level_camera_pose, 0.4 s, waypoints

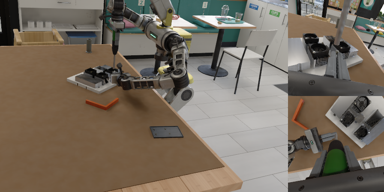R -107 516 1704, 0 100 -1, -38 0 92, 37. L -97 708 1699, -38 14 91, 92 0 39, 2. Base. Camera 818, 5 44 90, 99 -11 0
R473629676500600499462500592037 L476677675462514591592500539002 B500500500

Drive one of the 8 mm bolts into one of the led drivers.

R474630676500600499462500592000 L476677675462514591592499539005
